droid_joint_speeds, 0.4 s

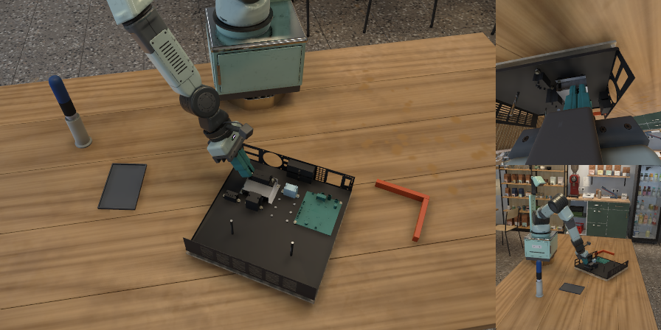R joints 57 60 36 129 24 -2 62, 372 -81 61, 27 41 -87, -85 53 -1, 5. Camera 1050 -164 892, -64 8 -76, 15 99 -2

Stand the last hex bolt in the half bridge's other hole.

[0.03, -0.17, 0.02, 0.07, -0.02, 0.01, -0.03, 0.93]
